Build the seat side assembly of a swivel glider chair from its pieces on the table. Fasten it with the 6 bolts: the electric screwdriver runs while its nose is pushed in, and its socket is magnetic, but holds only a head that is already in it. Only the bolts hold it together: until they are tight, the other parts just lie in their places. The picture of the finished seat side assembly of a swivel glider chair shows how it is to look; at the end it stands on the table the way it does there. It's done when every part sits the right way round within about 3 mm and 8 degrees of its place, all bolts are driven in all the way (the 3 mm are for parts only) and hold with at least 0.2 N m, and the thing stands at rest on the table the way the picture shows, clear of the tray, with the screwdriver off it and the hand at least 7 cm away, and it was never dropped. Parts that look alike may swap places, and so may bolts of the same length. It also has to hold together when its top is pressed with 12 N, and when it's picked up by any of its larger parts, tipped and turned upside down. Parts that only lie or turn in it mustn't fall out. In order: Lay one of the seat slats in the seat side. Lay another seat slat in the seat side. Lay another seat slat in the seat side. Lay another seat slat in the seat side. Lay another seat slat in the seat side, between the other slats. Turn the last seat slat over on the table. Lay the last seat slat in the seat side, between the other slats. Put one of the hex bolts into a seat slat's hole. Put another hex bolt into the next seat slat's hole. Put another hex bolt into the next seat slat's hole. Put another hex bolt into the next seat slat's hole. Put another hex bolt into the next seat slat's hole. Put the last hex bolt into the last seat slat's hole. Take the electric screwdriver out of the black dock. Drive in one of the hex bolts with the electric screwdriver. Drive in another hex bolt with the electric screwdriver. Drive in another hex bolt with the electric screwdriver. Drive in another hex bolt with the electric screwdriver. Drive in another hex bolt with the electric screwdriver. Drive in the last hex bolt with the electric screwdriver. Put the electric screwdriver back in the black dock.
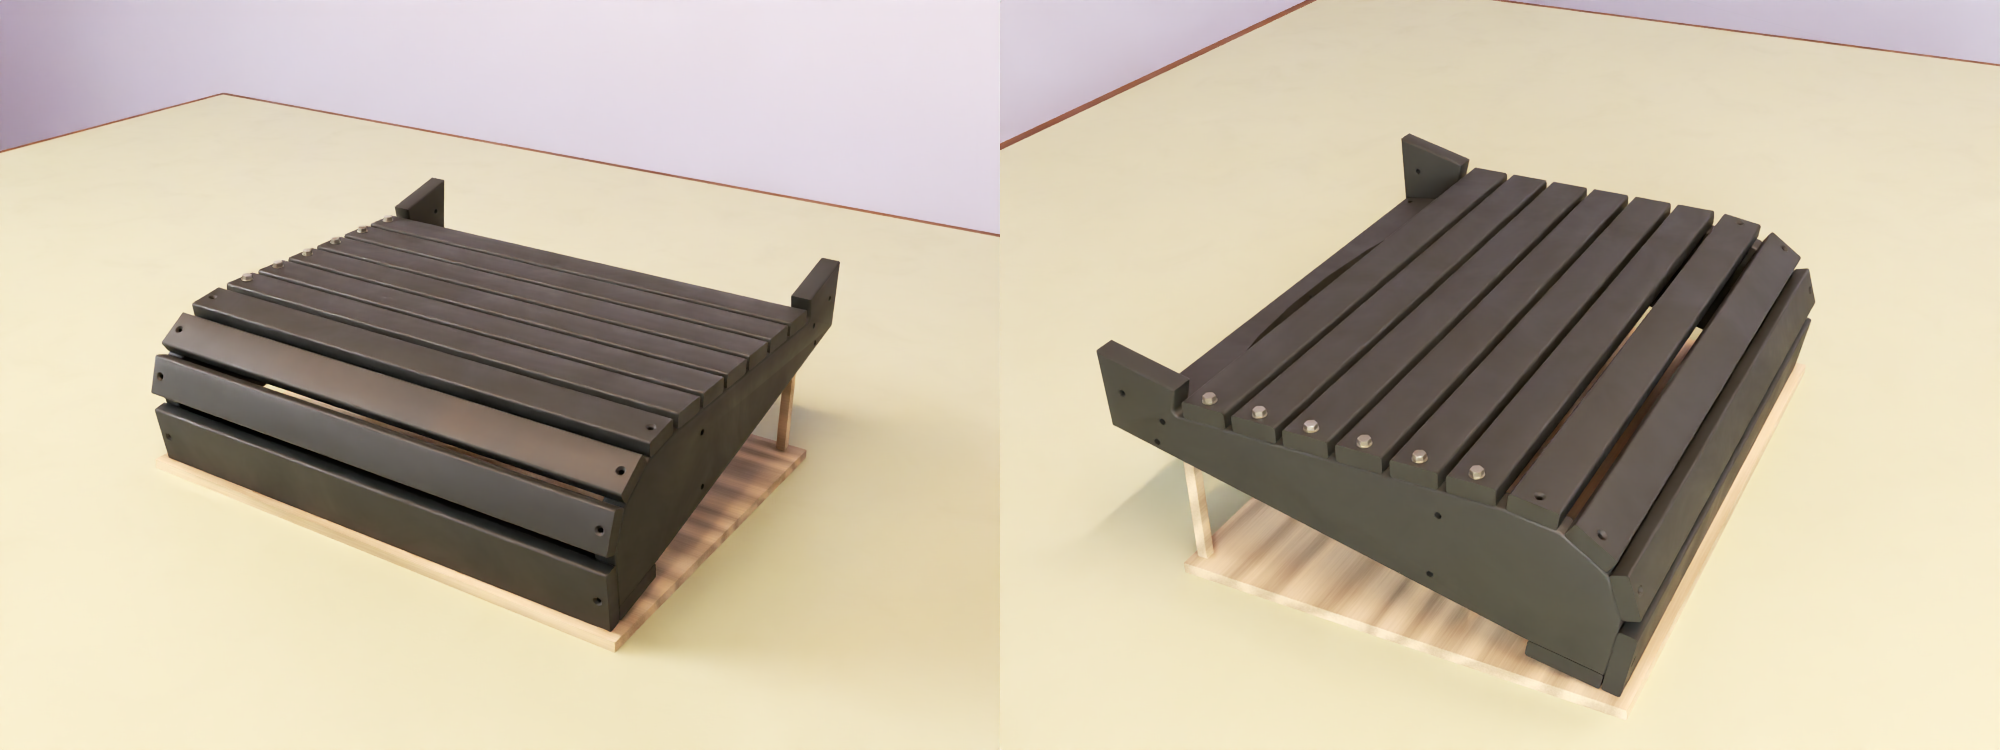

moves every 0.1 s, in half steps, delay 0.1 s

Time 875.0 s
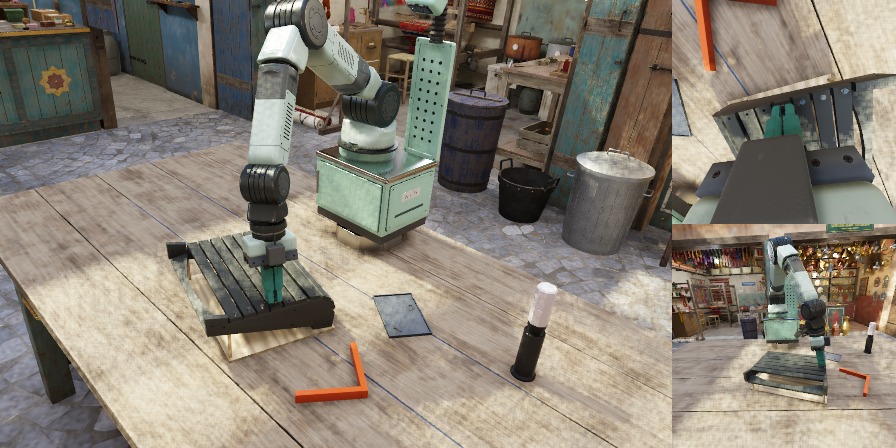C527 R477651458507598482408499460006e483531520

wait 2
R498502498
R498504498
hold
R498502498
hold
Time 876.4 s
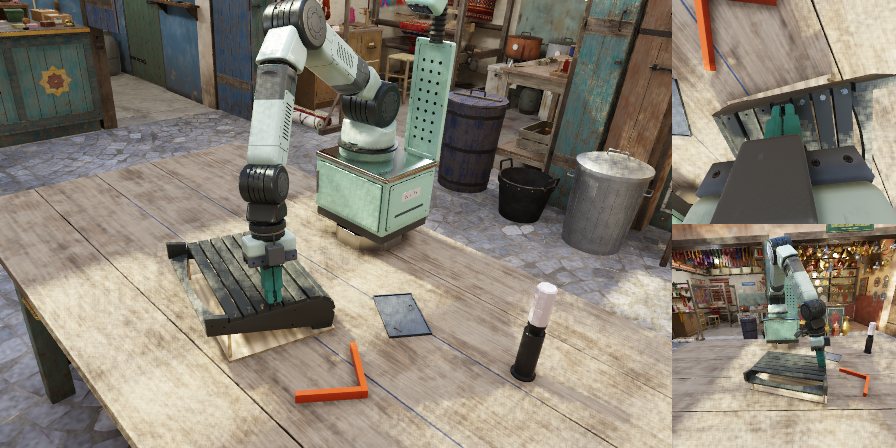C527 R477651458508598482409500460006e482531520

hold
R502504500
hold
R502502500
R504502502
hold
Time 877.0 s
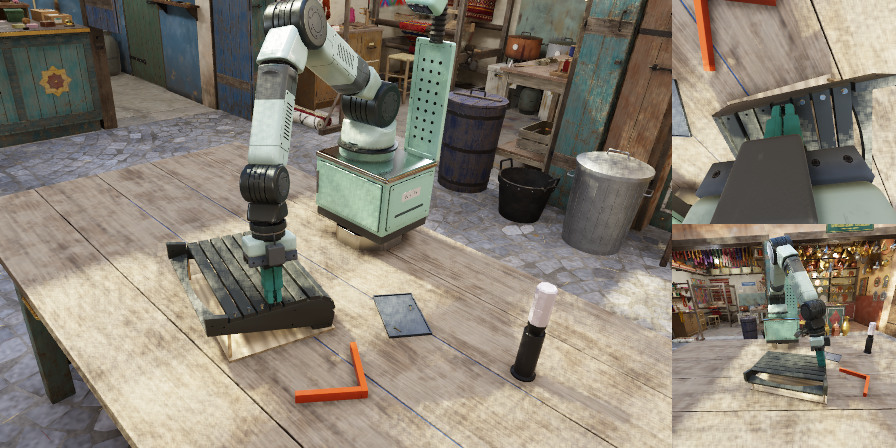C527 R477651458507598481408499460006e482531520

R502504500
hold
hold
R500502500
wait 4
Re492506502
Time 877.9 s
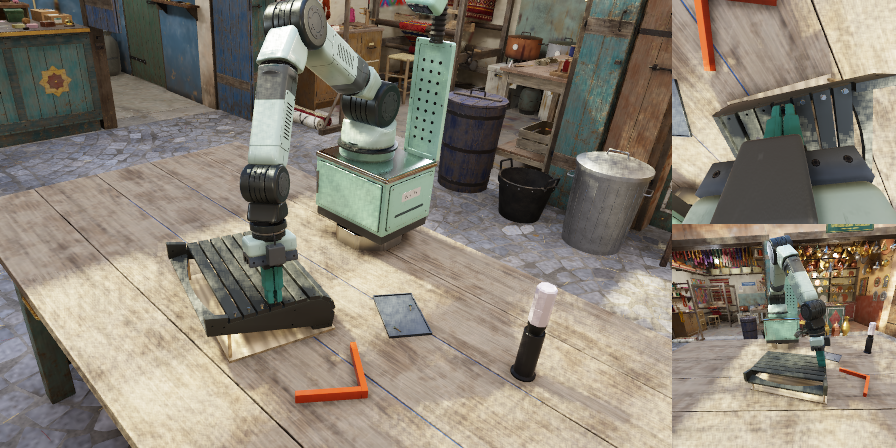C527 R477651458507598482408499460006e482531520

hold
hold
hold
hold
R502504500500512500500
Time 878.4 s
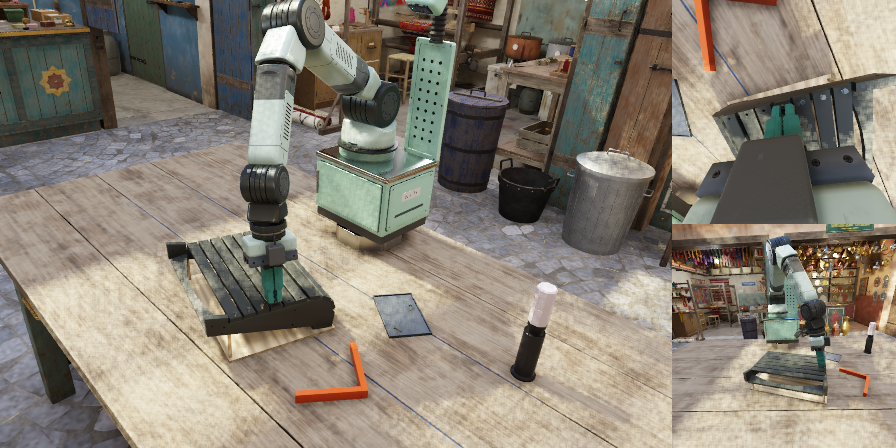C527 R477651458507598482408499460006e481531520

R504504500500528500500
R504502500500536500500
R504502500500538500500
R504502500500538500500
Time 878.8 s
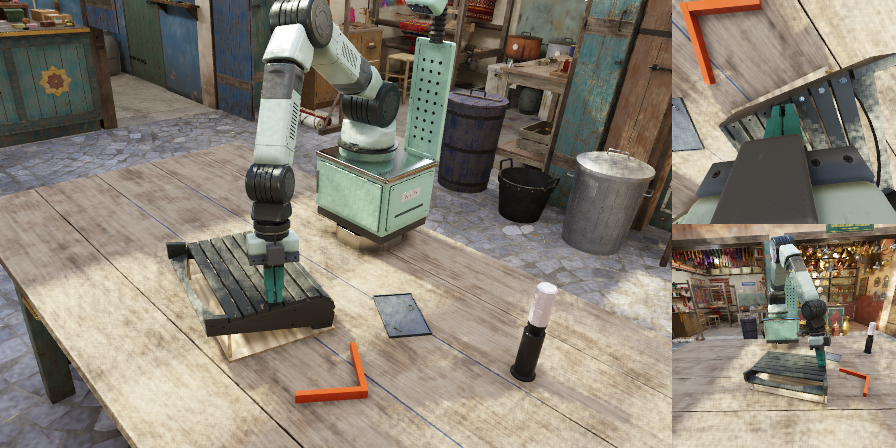C527 R477651458503598480402499479006e485530519

R504504500500540500500
R504502500500538498500
R504502500500540498500
R504502498500540500500
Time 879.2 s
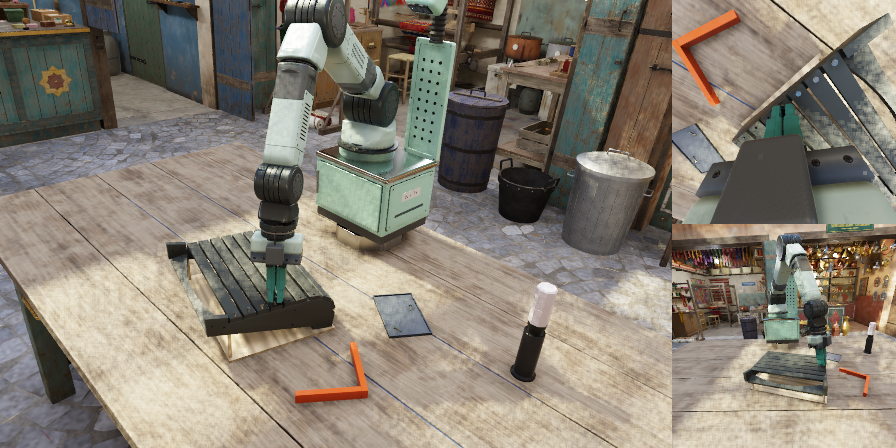C527 R478651458498598480400500508006e492528516

R504502498500540500500
R504502498500538500500
R504502498500538500500
R504502498500538500500
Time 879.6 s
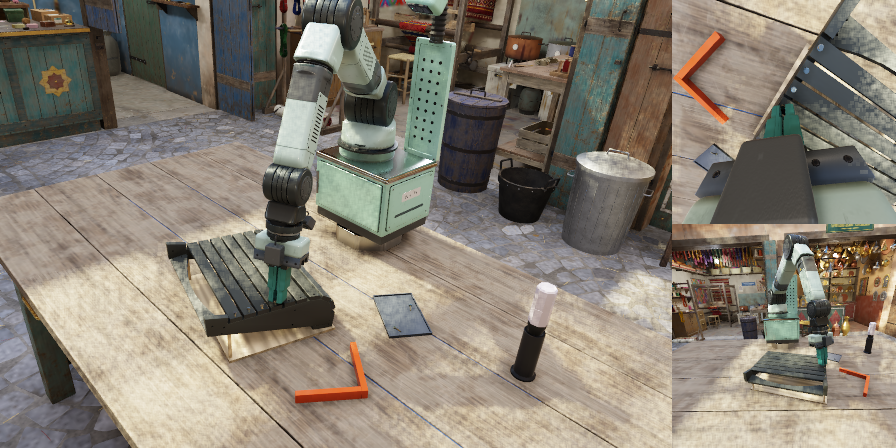C527 R479651458492598482407499537006e501527513

R504502498500538500500
R502502496500538498500
R502502496500540498500
R502502496500538500500
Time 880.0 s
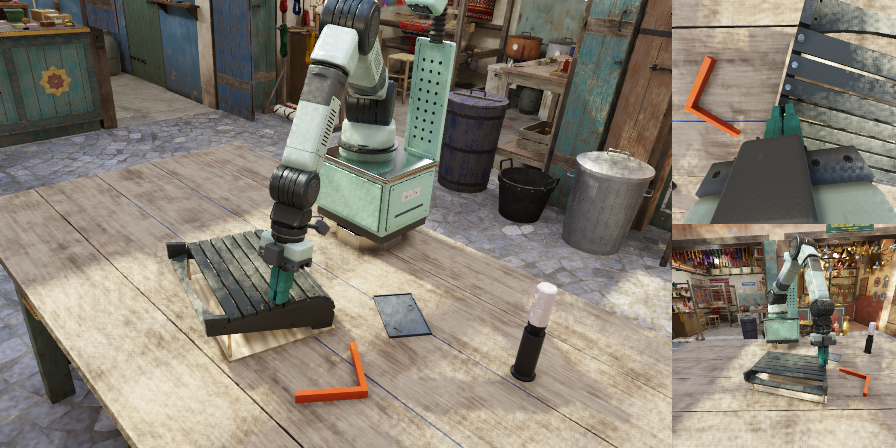C527 R479651458488598485421499562006e508528510

R502502496500538500500
R502502496500540500500
R502502496498538500500
R502502496498538500500
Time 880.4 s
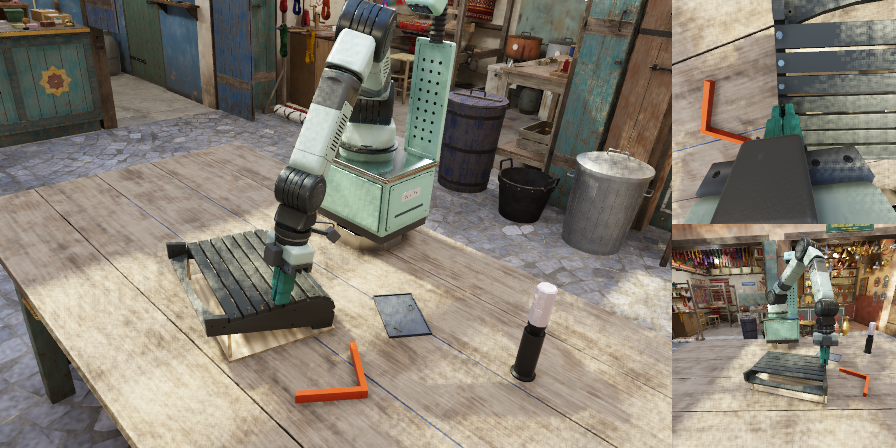C527 R480651457484598490443499582006e516530507

R500502496500538500500
R500502496500528500500
hold
hold
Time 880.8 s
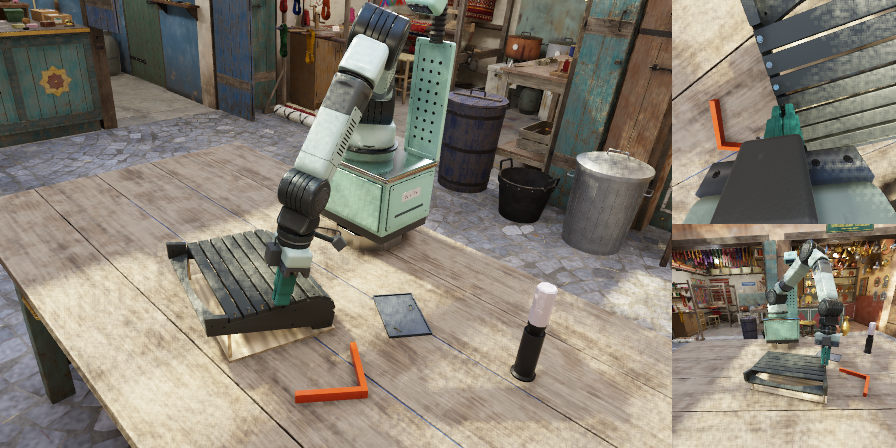C527 R480651457482598494463499593006e522532504

hold
hold
hold
hold
hold
hold
R498498498
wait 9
R498496498
hold
hold
hold
hold
hold
hold
hold
hold
R500496500498500502506
hold
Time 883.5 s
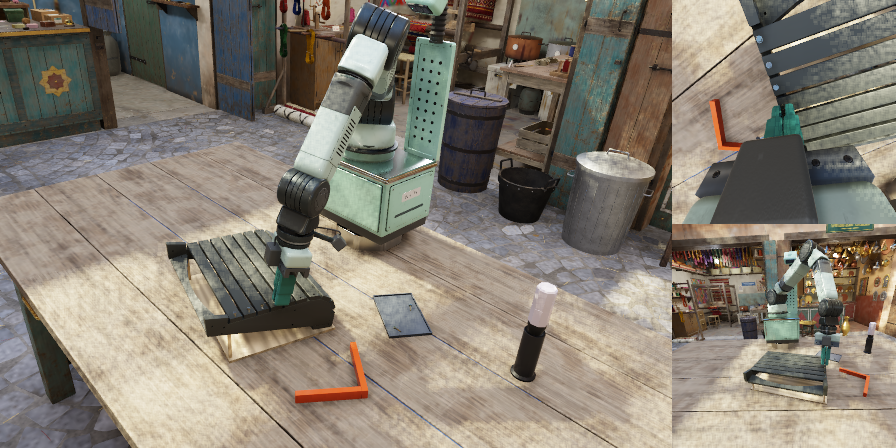C527 R480651457482598494463499593006e522532504

R500496500
hold
hold
hold
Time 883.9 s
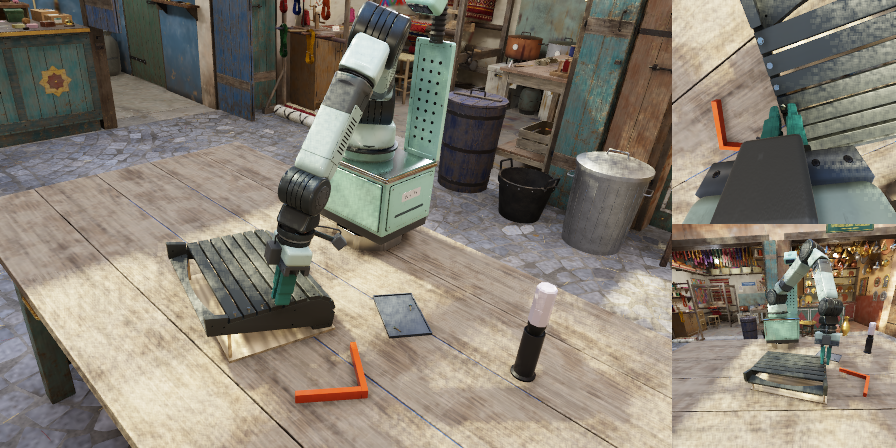C527 R480650456481598493463500593012e522532505

hold
R500500500500500498500
hold
R500500500
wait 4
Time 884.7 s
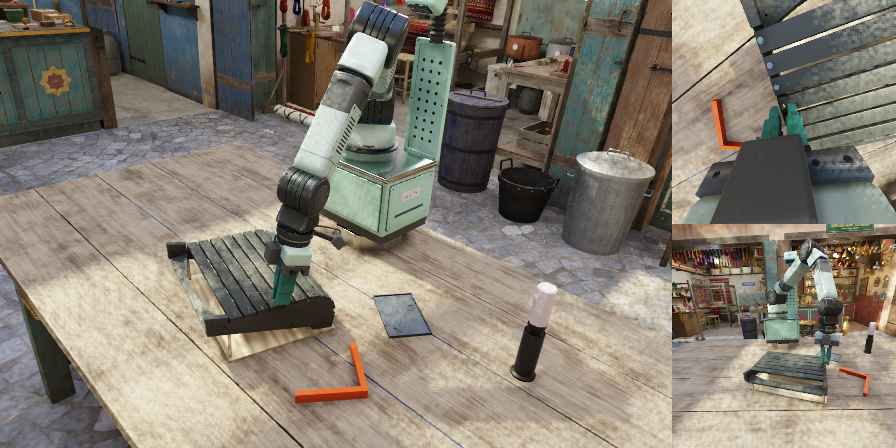C527 R480650456482598493463500593012e522532505

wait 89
R500500500500500500516
R504488500500498500500
R508472502500494500500
R524466507500484498500
R543470512502474496500
R559474515502464496500
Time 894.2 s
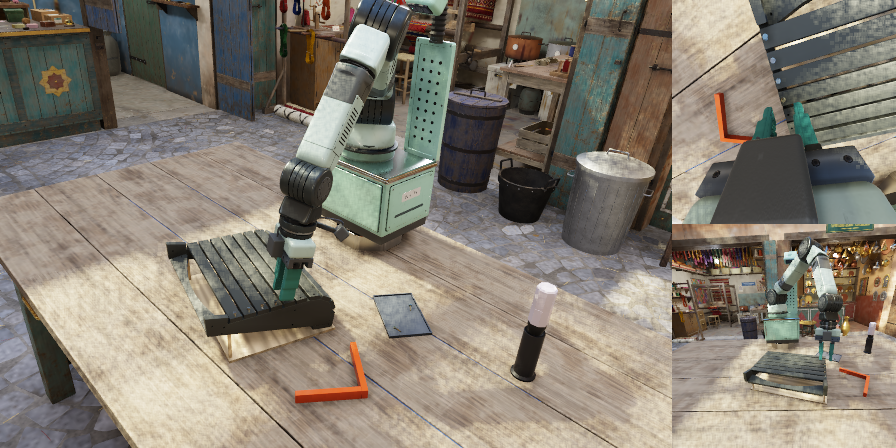C527 R483646457483598492458500591028e522527508

R571474516504454494500
R577480518506450494500
R579486518506448496500
R581492520506448496500
